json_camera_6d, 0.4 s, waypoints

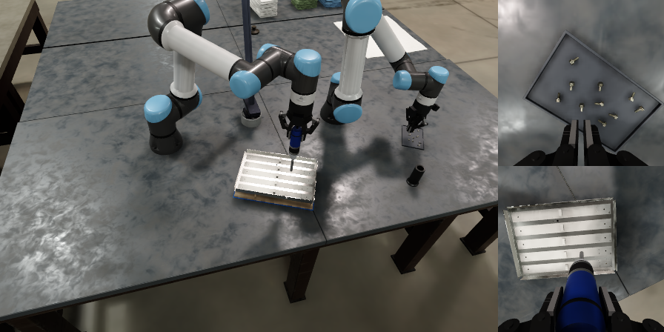R 163 -109 1139, -1 66 75, 96 22 -18, 38. L 747 -178 1534, -4 68 73, 31 71 -64, 5. Camera 1076, 0 -67 -74
{"right": {"position": [0.163, -0.109, 1.139], "rotation": [0.281, -0.717, 0.637, 0.960, 0.217, -0.180], "gripper": 0.038}, "left": {"position": [0.747, -0.178, 1.534], "rotation": [0.950, -0.205, 0.236, 0.310, 0.705, -0.637], "gripper": 0.005}}

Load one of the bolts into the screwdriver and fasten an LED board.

{"right": {"position": [0.163, -0.110, 1.138], "rotation": [0.281, -0.717, 0.638, 0.960, 0.217, -0.179], "gripper": 0.000}, "left": {"position": [0.747, -0.177, 1.535], "rotation": [0.949, -0.207, 0.236, 0.312, 0.704, -0.638], "gripper": 0.008}}
